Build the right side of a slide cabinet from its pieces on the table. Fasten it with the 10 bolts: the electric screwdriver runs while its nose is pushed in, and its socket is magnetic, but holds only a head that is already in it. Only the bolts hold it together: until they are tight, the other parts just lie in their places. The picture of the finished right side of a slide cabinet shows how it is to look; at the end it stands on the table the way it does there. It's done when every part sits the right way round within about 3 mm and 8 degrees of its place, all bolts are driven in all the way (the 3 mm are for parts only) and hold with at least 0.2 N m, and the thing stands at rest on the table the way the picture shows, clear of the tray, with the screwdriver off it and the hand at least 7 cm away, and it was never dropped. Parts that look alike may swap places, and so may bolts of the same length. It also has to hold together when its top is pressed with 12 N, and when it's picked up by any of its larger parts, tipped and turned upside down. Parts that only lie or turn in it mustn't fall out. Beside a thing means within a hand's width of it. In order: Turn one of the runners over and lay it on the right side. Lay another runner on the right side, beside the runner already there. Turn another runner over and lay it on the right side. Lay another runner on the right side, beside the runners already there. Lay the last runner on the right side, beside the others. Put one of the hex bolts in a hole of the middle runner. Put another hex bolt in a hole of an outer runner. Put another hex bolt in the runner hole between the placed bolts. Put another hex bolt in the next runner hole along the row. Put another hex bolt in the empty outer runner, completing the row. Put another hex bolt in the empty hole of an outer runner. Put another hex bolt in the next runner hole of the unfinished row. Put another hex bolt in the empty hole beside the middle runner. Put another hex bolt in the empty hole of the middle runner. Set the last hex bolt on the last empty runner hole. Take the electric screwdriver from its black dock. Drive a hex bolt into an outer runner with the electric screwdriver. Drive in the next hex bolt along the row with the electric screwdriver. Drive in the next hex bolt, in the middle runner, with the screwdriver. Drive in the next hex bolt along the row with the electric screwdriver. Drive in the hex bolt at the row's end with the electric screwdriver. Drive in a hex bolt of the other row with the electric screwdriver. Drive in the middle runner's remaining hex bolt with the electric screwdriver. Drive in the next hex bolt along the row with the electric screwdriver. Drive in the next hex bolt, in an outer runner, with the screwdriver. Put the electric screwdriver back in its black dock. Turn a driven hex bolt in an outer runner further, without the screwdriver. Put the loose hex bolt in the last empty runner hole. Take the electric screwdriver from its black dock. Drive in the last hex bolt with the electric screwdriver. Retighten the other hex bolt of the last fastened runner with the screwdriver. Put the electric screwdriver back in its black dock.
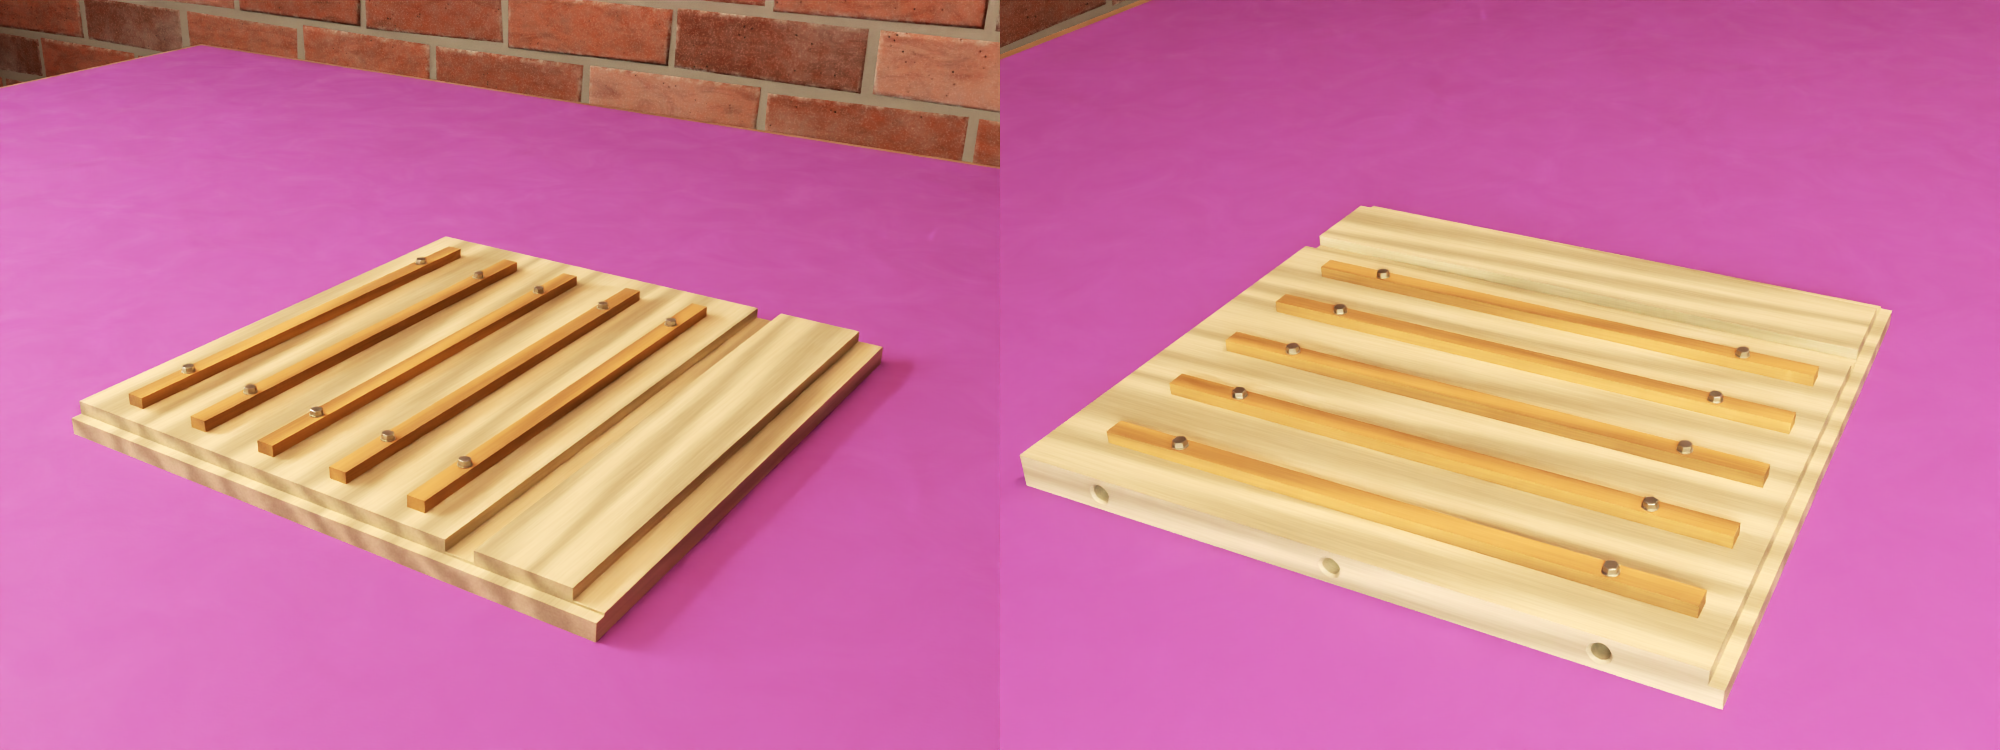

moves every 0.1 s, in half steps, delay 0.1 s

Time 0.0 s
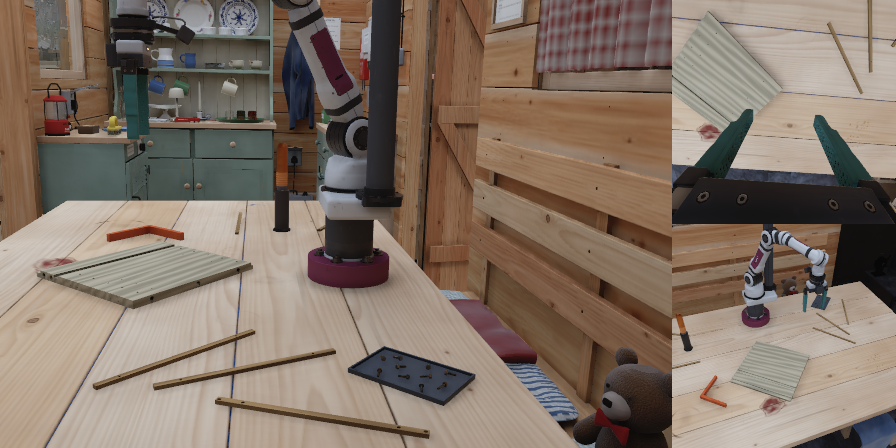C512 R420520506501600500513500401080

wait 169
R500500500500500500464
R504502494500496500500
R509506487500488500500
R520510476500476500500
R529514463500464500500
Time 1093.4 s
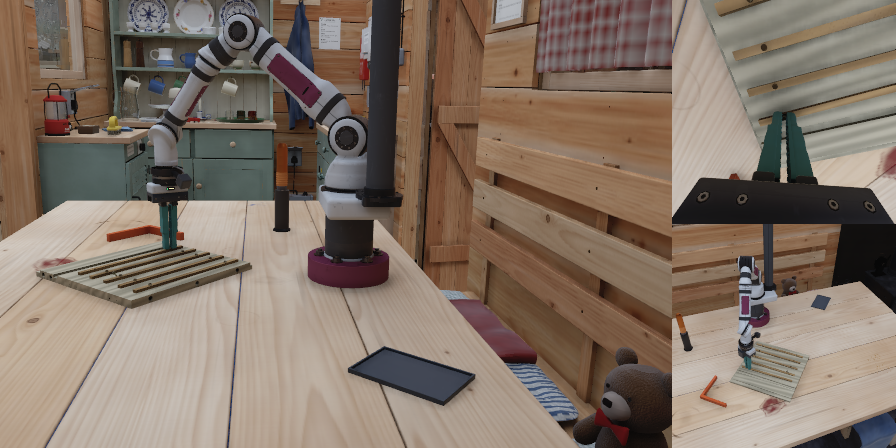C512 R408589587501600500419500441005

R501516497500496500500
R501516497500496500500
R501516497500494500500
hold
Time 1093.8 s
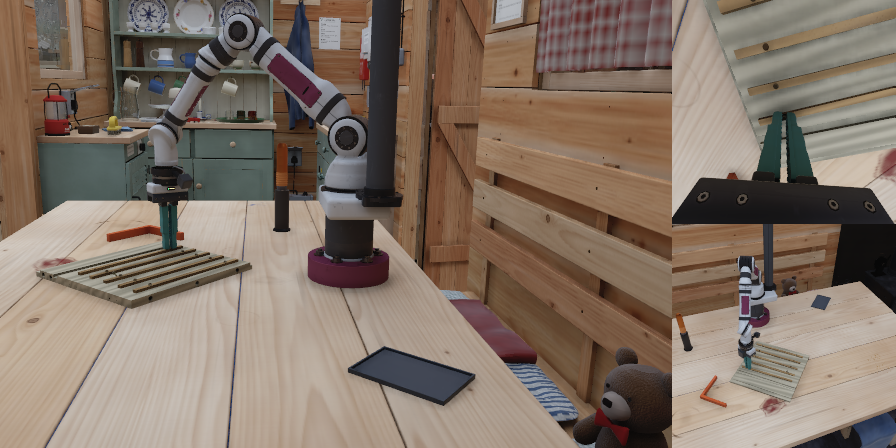C512 R408589587500600499421500439005

R501516497499496498500
R501516497497496499500
R501516497498494501500
hold
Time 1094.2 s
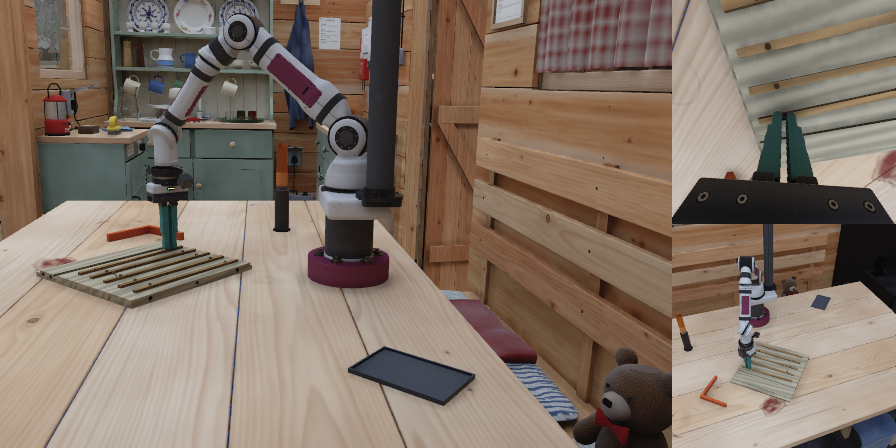C512 R408589587501600499422500437005

R499516498500496500500
hold
hold
hold
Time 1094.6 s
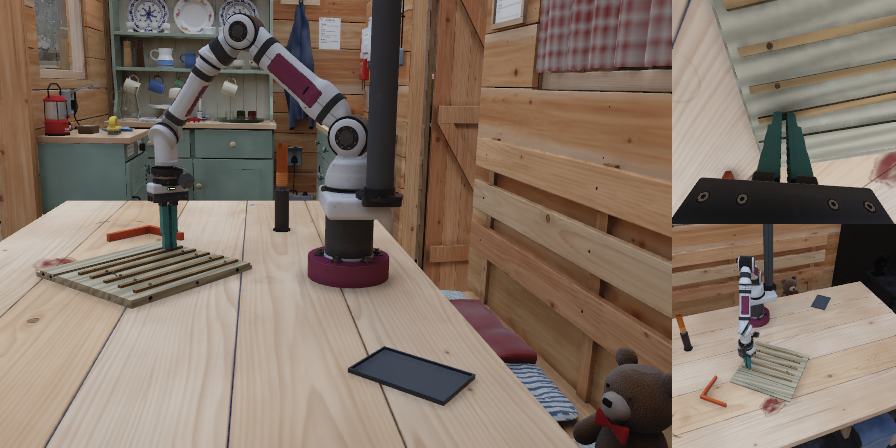C512 R408589587501600499423500436005

hold
hold
hold
hold
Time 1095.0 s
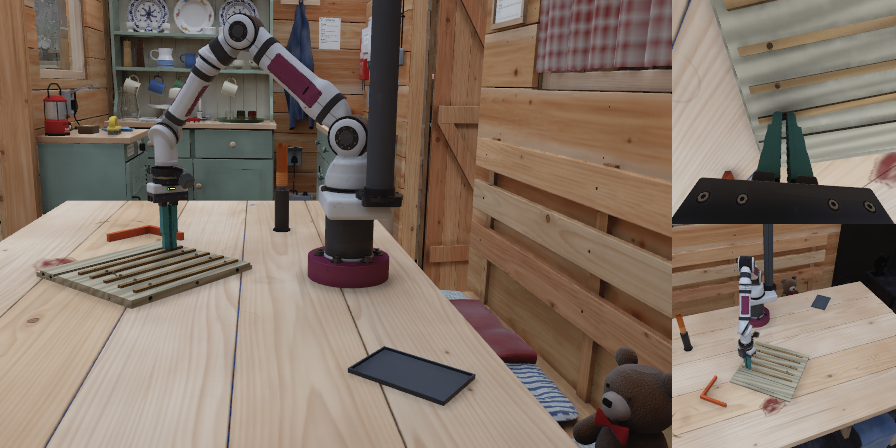C512 R408589587501600499424500435005

hold
hold
hold
hold
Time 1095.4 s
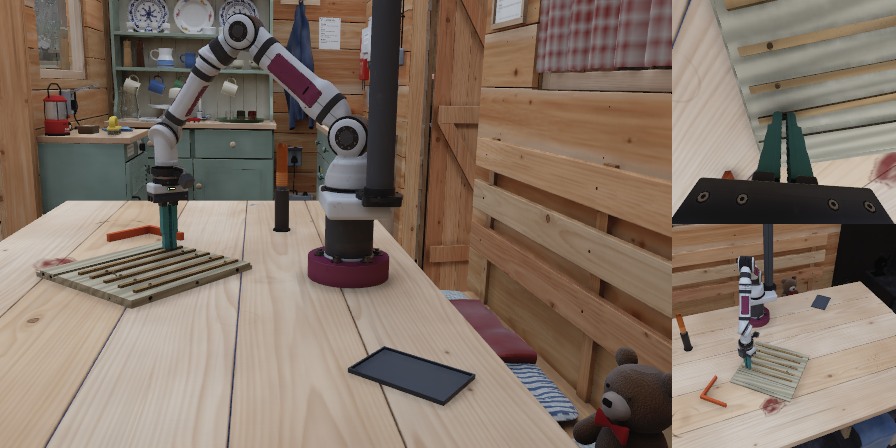C512 R408589587501600499424500435005

R499516498500498500500
R499516498500496500500
hold
R499514498498494501500
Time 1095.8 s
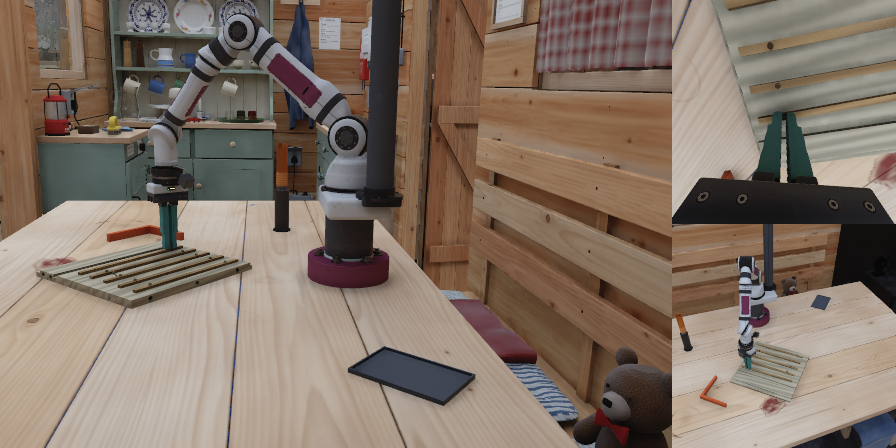C512 R408589587501600500424500434005

hold
R499514498500494500500
hold
R499516498500496500500
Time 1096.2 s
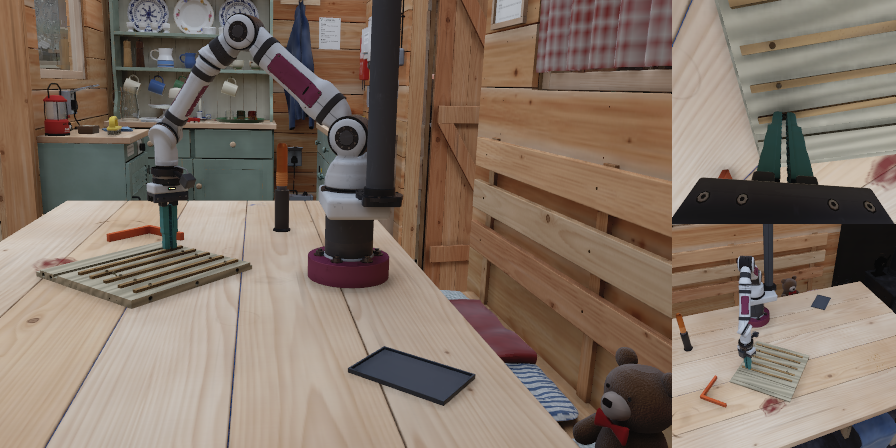C512 R408589587501600499426500433005

R499516498498494501500
hold
R500514500500496500500
R500514500500494500500
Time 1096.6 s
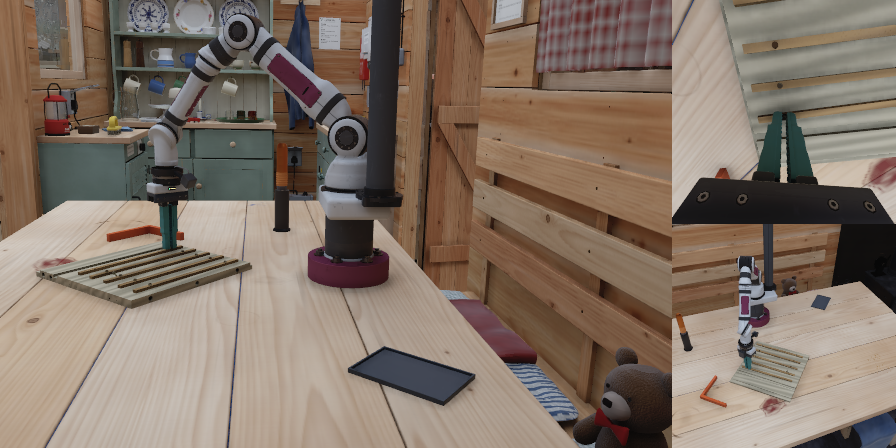C512 R408589587501600499428500430005

hold
R502514499500496500500
R501514497500496500500
R501514497500494500500
